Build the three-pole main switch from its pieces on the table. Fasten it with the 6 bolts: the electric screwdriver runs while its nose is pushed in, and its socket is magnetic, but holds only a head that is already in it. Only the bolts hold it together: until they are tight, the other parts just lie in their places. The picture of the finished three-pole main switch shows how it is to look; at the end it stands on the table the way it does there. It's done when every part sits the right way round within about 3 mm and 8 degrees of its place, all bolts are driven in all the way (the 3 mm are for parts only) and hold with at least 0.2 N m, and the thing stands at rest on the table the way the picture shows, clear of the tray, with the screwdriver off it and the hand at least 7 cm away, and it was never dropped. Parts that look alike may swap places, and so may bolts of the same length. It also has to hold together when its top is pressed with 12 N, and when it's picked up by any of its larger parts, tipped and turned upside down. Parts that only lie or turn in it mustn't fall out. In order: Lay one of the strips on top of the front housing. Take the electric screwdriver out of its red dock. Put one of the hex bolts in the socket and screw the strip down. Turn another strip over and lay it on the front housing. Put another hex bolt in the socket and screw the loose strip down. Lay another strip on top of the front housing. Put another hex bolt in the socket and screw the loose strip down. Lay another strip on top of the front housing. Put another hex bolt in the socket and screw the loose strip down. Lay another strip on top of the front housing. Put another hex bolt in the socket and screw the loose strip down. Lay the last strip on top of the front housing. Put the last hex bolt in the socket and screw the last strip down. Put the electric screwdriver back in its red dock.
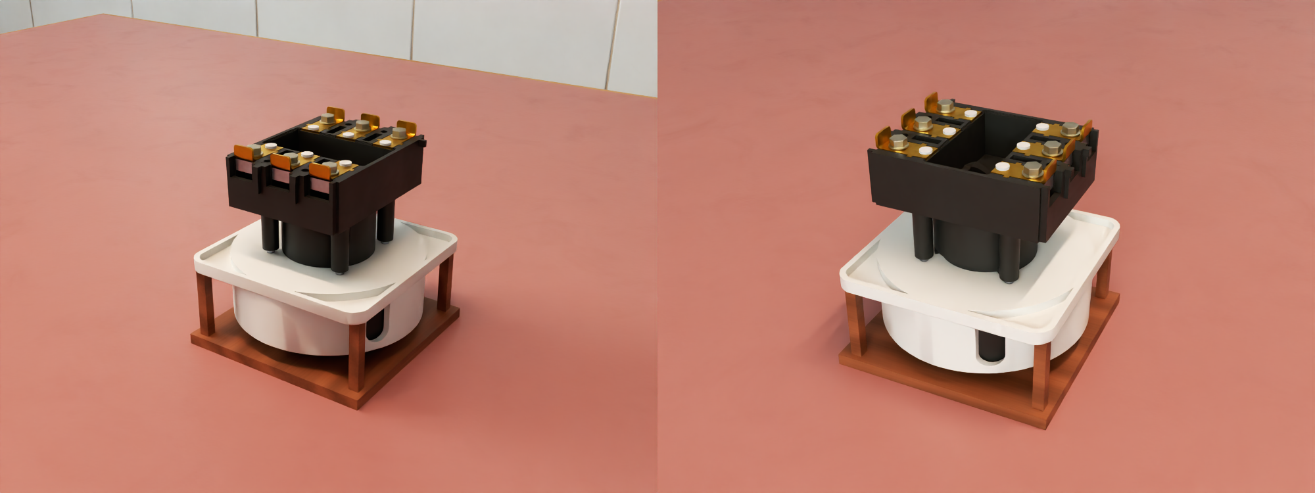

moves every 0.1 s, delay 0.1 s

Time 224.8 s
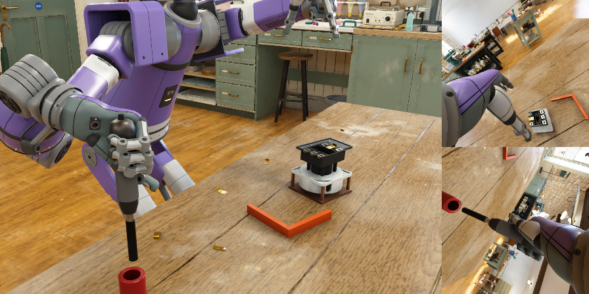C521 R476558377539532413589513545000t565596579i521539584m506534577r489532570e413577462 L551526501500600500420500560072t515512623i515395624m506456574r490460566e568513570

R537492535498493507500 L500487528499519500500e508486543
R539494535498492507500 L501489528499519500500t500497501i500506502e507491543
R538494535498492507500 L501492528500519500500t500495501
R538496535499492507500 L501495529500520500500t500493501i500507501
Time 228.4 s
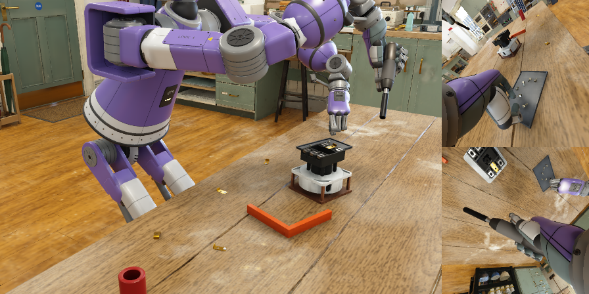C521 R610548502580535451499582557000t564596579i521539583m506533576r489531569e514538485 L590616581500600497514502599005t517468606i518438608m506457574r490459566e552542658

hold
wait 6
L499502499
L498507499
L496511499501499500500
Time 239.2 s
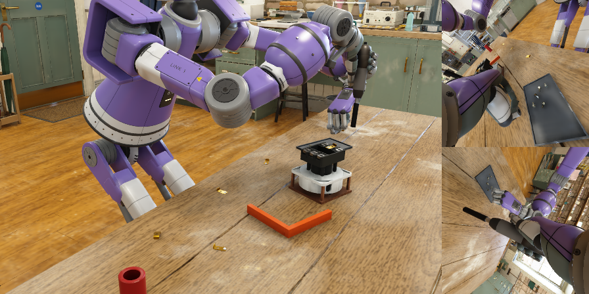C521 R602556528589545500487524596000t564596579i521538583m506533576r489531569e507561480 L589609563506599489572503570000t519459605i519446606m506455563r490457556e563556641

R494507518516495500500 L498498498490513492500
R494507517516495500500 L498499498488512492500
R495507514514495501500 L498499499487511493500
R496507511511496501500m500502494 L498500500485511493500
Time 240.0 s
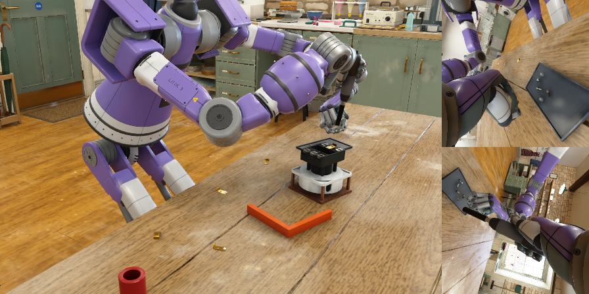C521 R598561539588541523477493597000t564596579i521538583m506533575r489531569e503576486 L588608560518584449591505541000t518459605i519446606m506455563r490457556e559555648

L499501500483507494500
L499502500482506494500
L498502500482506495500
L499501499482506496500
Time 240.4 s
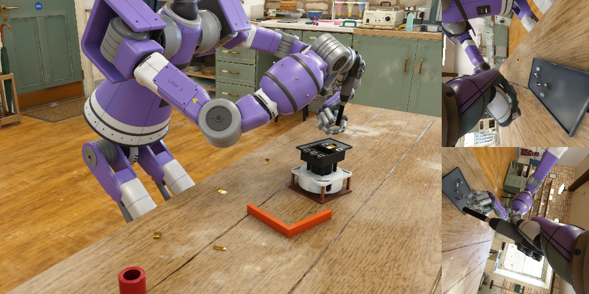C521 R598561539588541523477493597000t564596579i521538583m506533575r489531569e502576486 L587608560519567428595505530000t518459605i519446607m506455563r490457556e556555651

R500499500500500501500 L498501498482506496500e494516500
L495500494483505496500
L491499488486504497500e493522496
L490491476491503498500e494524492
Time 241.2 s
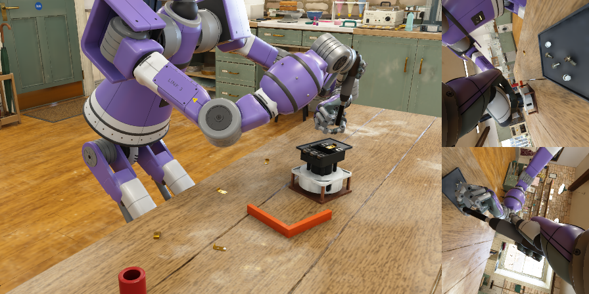C521 R598561539588541523478493597000t564596579i521538583m506533575r489531569e502576486 L582602545515541410598506519000t518459605i519446607m506455563r490457556e552571646

hold
hold
hold
hold
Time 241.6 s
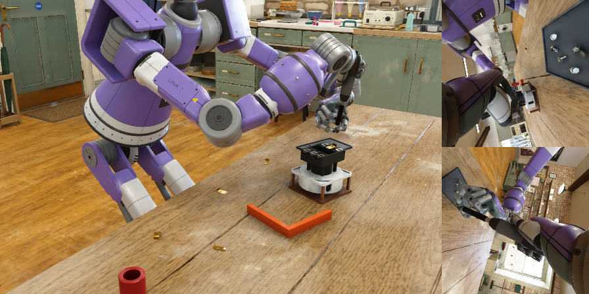C521 R598561539588541523477493597000t564596579i521538583m506533575r489531569e503576486 L583600544515541410598506519000t518459605i519446607m506455563r490457556e553573644

hold
hold
hold
hold
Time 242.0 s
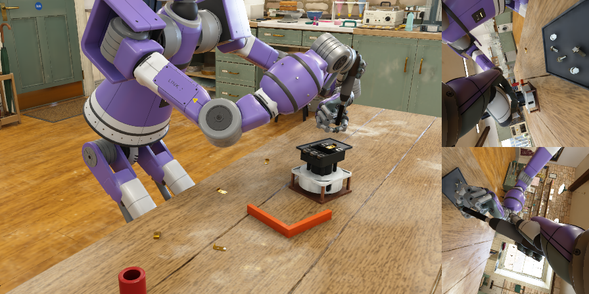C521 R598561539588541523477493597000t564596579i521538583m506533575r489531569e503576486 L583600544515541410598506519000t518459605i519446607m506455563r490457556e553573644

hold
hold
hold
hold
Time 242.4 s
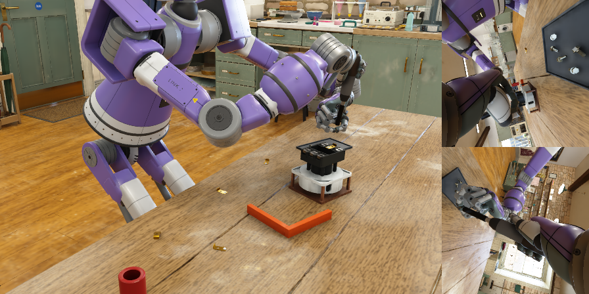C521 R598561539588541523477493597000t564596579i521538583m506533575r489531569e503576486 L583600544515541410598506519000t518459605i519446607m506455563r490457556e553573644

hold
hold
hold
hold
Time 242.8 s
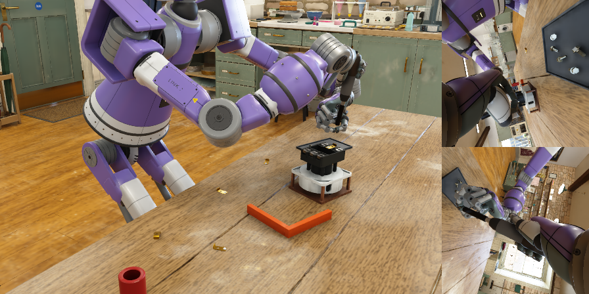C521 R598561539588541523477493597000t564596579i521538583m506533575r489531569e503576486 L583600544515541410598506519000t518459605i519446607m506455563r490457556e553573644

hold
hold
hold
hold
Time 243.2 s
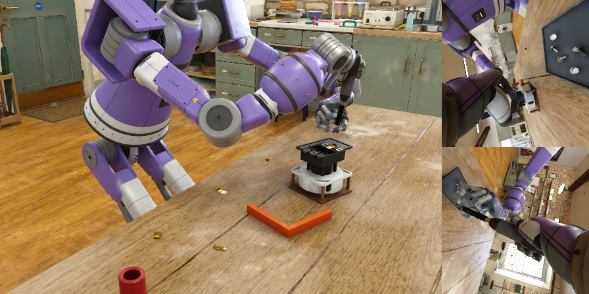C521 R598561539588541523477493597000t564596579i521538583m506533575r489531569e503576486 L583600544515541410598506519000t518459605i519446607m506455563r490457556e553573644

hold
hold
hold
hold
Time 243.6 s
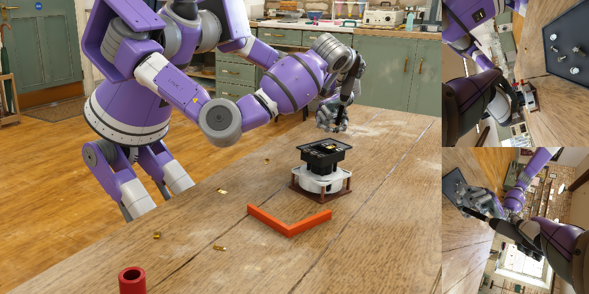C521 R598561539588541523477493597000t564596579i521538583m506533575r489531569e503576486 L583600544515541410598506519000t518459605i519446607m506455563r490457556e553573644

hold
hold
hold
hold
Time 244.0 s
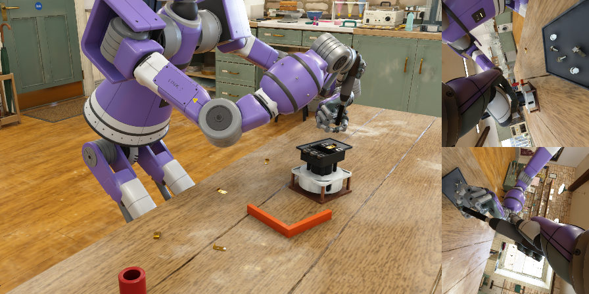C521 R598561539588541523477493597000t564596579i521538583m506533575r489531569e503576486 L583600544515541410598506519000t518459605i519446607m506455563r490457556e553573644

hold
hold
hold
hold
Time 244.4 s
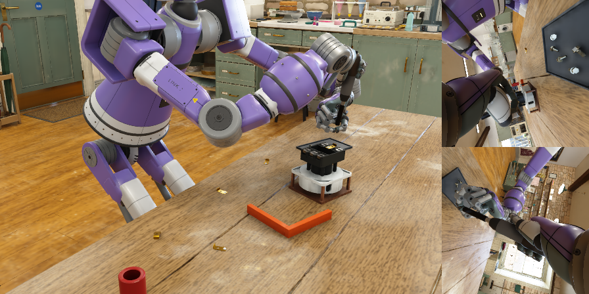C521 R598561539588541523477493597000t564596579i521538583m506533575r489531569e503576486 L583600544515541410598506519000t518459605i519446607m506455563r490457556e553573644

hold
hold
hold
hold
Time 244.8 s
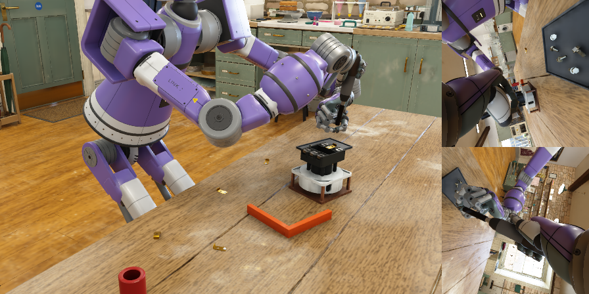C521 R598561539588541523477493597000t564596579i521538583m506533575r489531569e503576486 L583600544515541410598506519000t518459605i519446607m506455563r490457556e553573644

hold
hold
hold
hold
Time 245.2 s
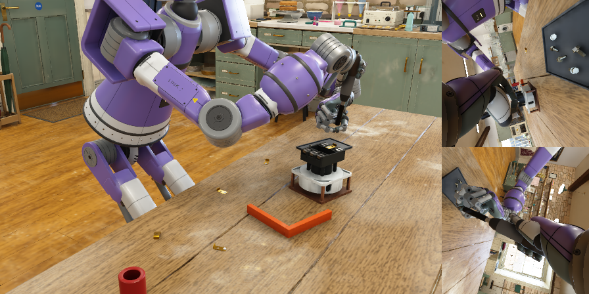C521 R598561539588541523477493597000t564596579i521538583m506533575r489531569e503576486 L583600544515541410598506519000t518459605i519446607m506455563r490457556e553573644

hold
hold
hold
hold
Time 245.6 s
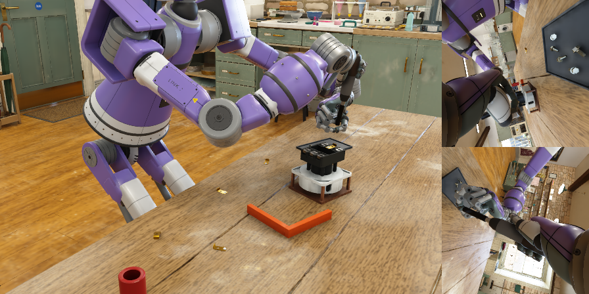C521 R598561539588541523477493597000t564596579i521538583m506533575r489531569e503576486 L583600544515541410598506519000t518459605i519446607m506455563r490457556e553573644

hold
hold
hold
hold
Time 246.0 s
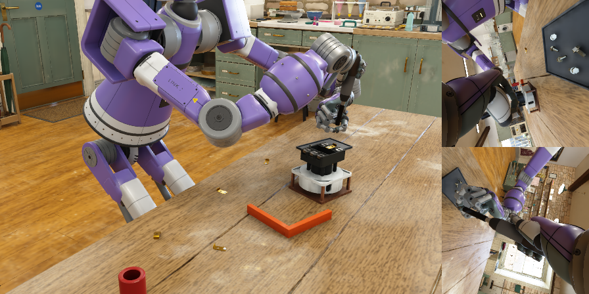C521 R598561539588541523477493597000t564596579i521538583m506533575r489531569e503576486 L583600544515541410598506519000t518459605i519446607m506455563r490457556e553573644

hold
hold
hold
hold
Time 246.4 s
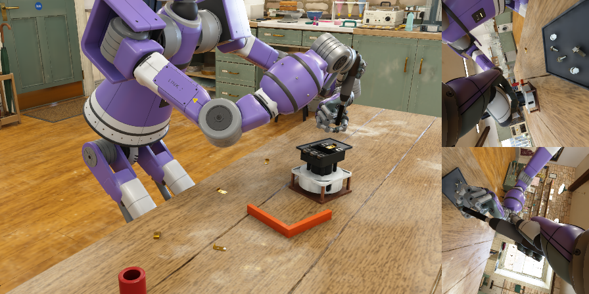C521 R598561539588541523477493597000t564596579i521538583m506533575r489531569e503576486 L583600544515541410598506519000t518459605i519446607m506455563r490457556e553573644

hold
hold
hold
hold
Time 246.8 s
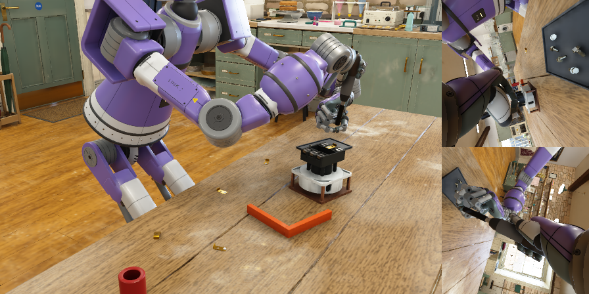C521 R598561539588541523477493597000t564596579i521538583m506533575r489531569e503576486 L583600544515541410598506519000t518459605i519446607m506455563r490457556e553573644

hold
hold
hold
hold
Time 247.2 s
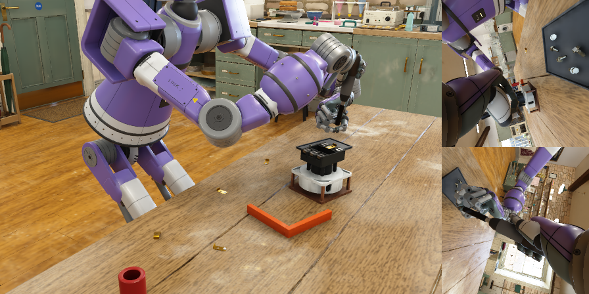C521 R598561539588541523477493597000t564596579i521538583m506533575r489531569e503576486 L583600544515541410598506519000t518459605i519446607m506455563r490457556e553573644

hold
hold
hold
hold
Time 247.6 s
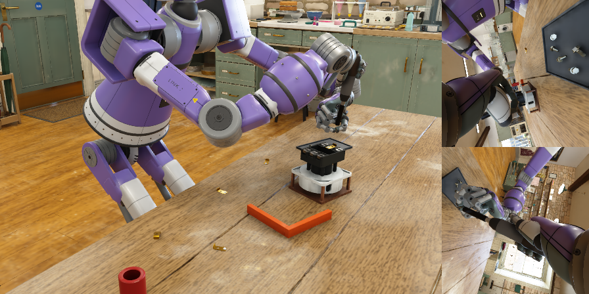C521 R598561539588541523477493597000t564596579i521538583m506533575r489531569e503576486 L583600544515541410598506519000t518459605i519446607m506455563r490457556e553573644

hold
hold
hold
hold
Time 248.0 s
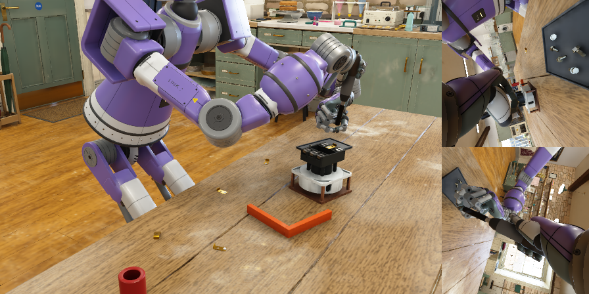C521 R598561539588541523477493597000t564596579i521538583m506533575r489531569e503576486 L583600544515541410598506519000t518459605i519446607m506455563r490457556e553573644

hold
hold
hold
hold
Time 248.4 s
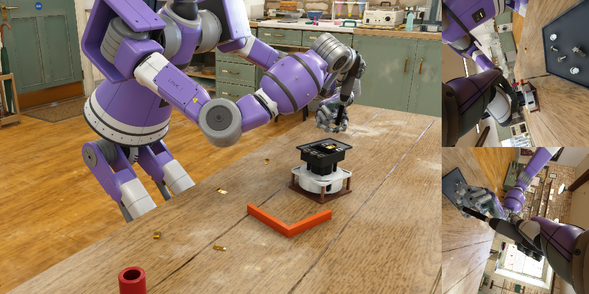C521 R598561539588541523477493597000t564596579i521538583m506533575r489531569e503576486 L583600544515541410598506519000t518459605i519446607m506455563r490457556e553573644

hold
hold
hold
hold
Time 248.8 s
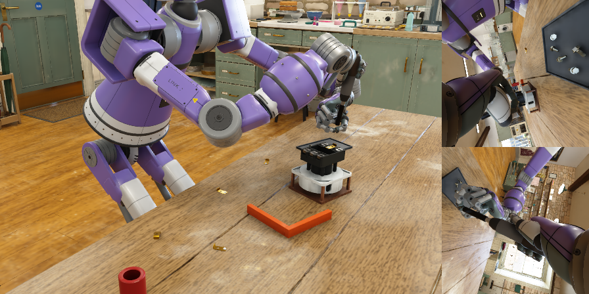C521 R598561539588541523477493597000t564596579i521538583m506533575r489531569e503576486 L583600544515541410598506519000t518459605i519446607m506455563r490457556e553573644

hold
hold
hold
hold
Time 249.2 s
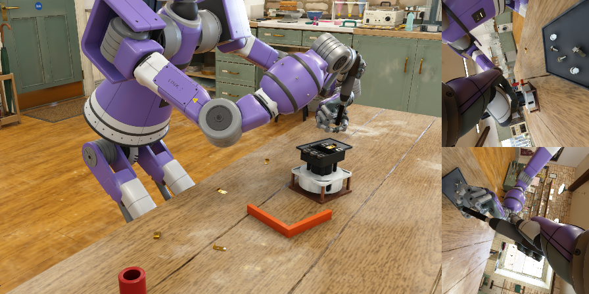C521 R598561539588541523477493597000t564596579i521538583m506533575r489531569e503576486 L583600544515541410598506519000t518459605i519446607m506455563r490457556e553573644

Lt504484490
hold
hold
L500501504
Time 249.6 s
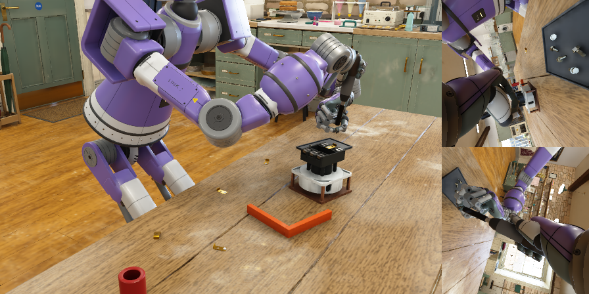C521 R598561539588541523477493597000t564596579i521538583m506533575r489531569e503576486 L583600544515541410598506519000t519459605i519447607m506455563r490457556e553573644

L502503513t502484490e493503505
L506506524e488506508
L512508535e486509507
L519508543e486512504
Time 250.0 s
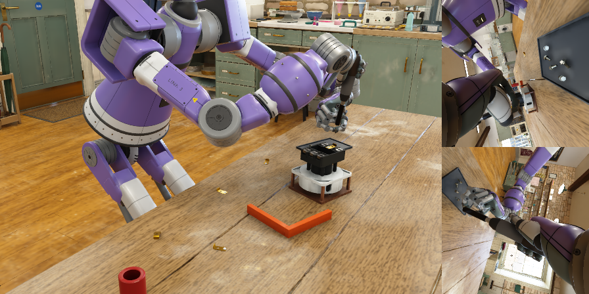C521 R598561539588541524477493597000t564596579i521538583m506533575r489531569e502576486 L585602551515541410598506519000t521459605i519447607m506455563r490457556e550574646

L523508546e490511501
L523509545
L524508547
L523508545502499500500t500484491
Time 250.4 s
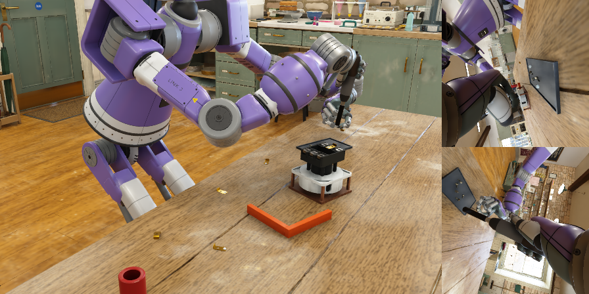C521 R598561539588541524477493597000t564596579i521538583m506533575r489531569e502576486 L594606571515541410598506519000t521459605i519447606m506455563r490457556e547577647

L521509542504499500500
L517508536508498501500t500484490
L511506524514496503500i504517486
L506502513518494504500e503481511
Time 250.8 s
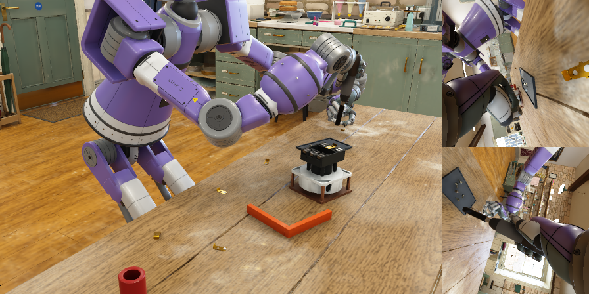C521 R598561539588541523477493597000t564596579i521538583m506533575r489531569e502576486 L602609588516548414597506522000t521459606i519446607m506455563r490457556e549574647

L503501508519493504500t500484490
L501501506518493504500
L500501503517493505500
L500500502517493506500
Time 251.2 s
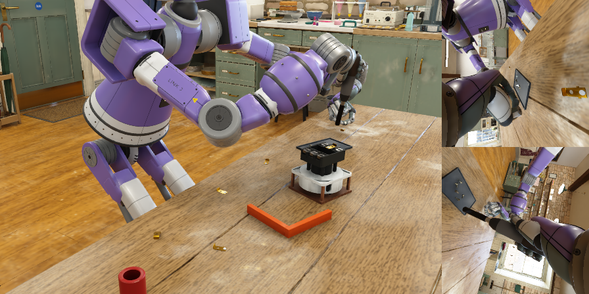C521 R598561539588541523477493597000t564596579i521538583m506533575r489531569e502576486 L603611591520570431594505533000t520459606i519446607m506455563r490457556e550567652

L500500501517493506500
L500501501517492506500
L499501500516491507500
L498501499515491507500
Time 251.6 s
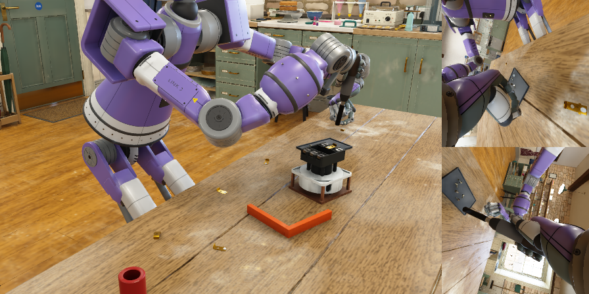C521 R598561539588541523477493597000t564596579i521538583m506533575r489531569e502576486 L603612593519586453589504545000t519459606i519446607m506455563r490457556e552563652

L498502498515490507500
L497502497513489508500
L496502496512488508500
L496503496512487508500
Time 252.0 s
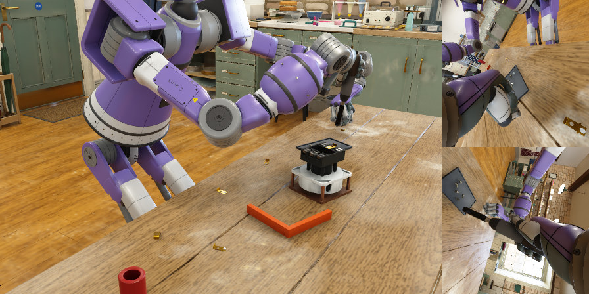C521 R598561539588541523478493597000t564596579i521538583m506533575r489531569e502576486 L601613592514596475581504559000t517459605i519446607m506455563r490457556e554562651

L496503495511485508500
L495503494509484507500
L494504494506484507500
L492505493505483506500
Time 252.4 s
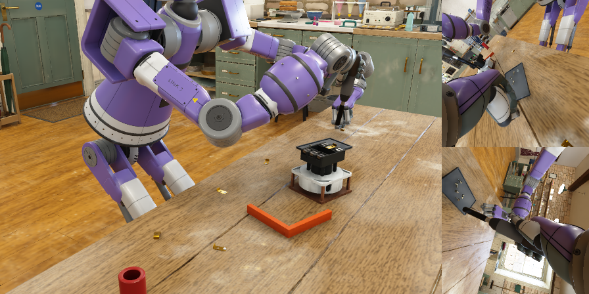C521 R598561539588541523477493597000t564596579i521538583m506533575r489531569e502576486 L599615591506599492566502575000t516459605i519446607m506455563r490457556e554562650

L492504492504481505500e495492509
L492503492502481504500
L491504491501481502500
L491505491500481501500
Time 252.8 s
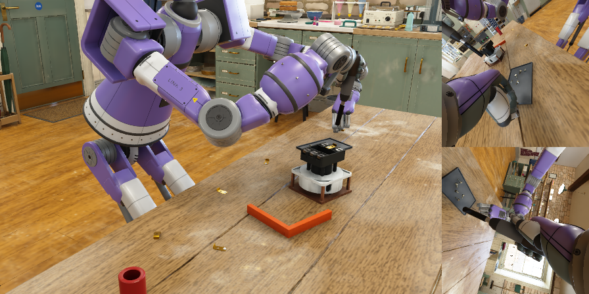C521 R598561539588541524477493597000t564596579i521538583m506533575r489531569e502576486 L596617588500600497543502590000t516459605i519446607m506455563r490457556e553559653

L491504491500481501500
L491504491500481501500
L492505492500481500500t506484491i504518486
L492507492499483500500i504517486
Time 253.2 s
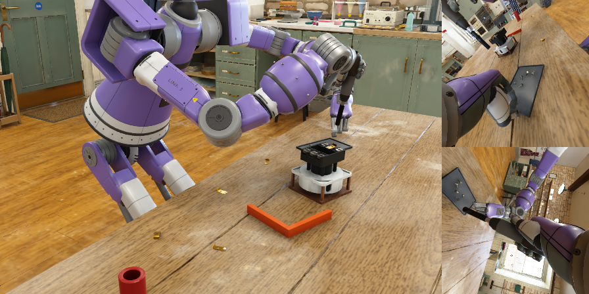C521 R598561539588541524477493597000t564596579i521538583m506533575r489531569e502576486 L592619584499600499515502599000t515458605i519446607m506455563r490457556e550553658

L493508493499489500500t507485492i504516487
L495509495500494500500t506486492
L498507498t506486493i504515488m500500501
L499505500
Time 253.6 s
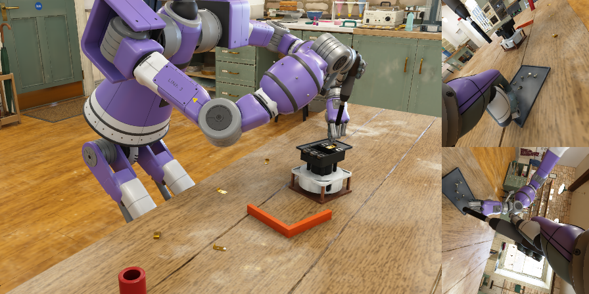C521 R598561539588541523477493597000t564596579i521538583m506533575r489531569e502576486 L589622581499600498501502600000t518459606i519446607m506455563r490457556e549549660

L500504500t503485492i504516488r500500501
L500504500t502485491i504516487
Lt501484490i504517487
Lt501490495i503511493
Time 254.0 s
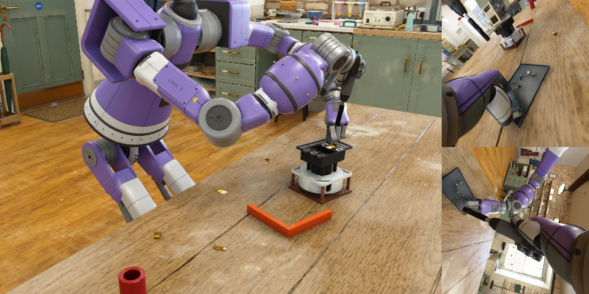C521 R598561539588541523477493597000t564596579i521538583m506533575r489531569e502576486 L589624581500600498501502600000t520459606i519446607m506455564r490457557e549551659

Lt500498499i500502499
Lt500501500i500499500
Lt500502500i500498500r500500499
hold
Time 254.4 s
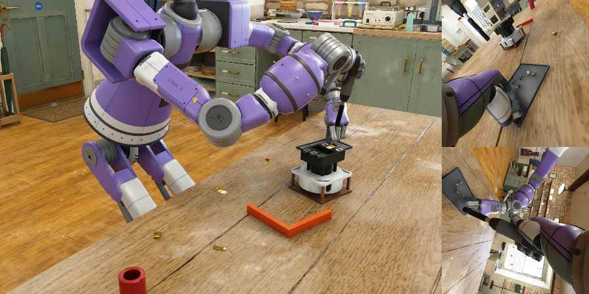C521 R598561539588541523477493597000t564596579i521538583m506533575r489531569e502576486 L589624581500600498501502600000t520461607i519445607m506455564r490457557e549551659

hold
Lt500503500i499497500
hold
Lt500502499m500501501r500501502
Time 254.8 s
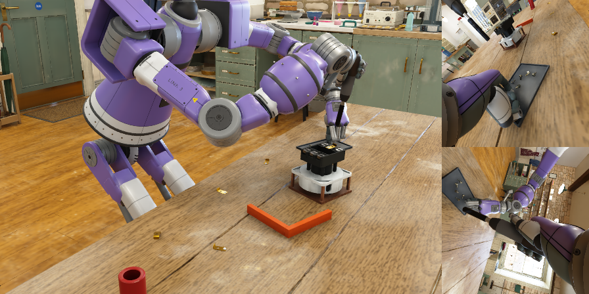C521 R598561539588541523477493597000t564596579i521538583m506533575r489531569e502576486 L589624581500600498501502600000t520463607i519443607m506455564r490457556e549551659

Lt499501499i500499500m500501505r500501505
Lt498503500i499497501m500500506r500502506
Lr500501506
Li500498500m500499503r500501505
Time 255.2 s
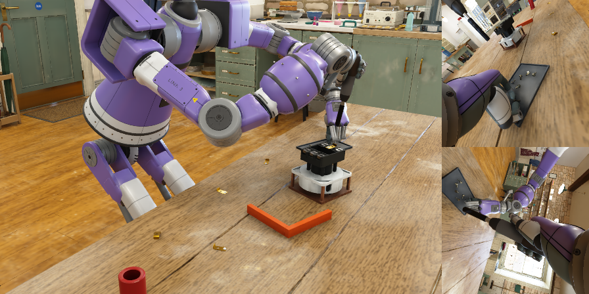C521 R598561539588541523477493597000t564596579i521538583m506533575r489531569e502576486 L589624581500600498501502600003t519466606i518440608m506455569r490459562e549551659

Lt499501500m500500502
Lm500500502
L500499500m500500502
L500496500
L501488500
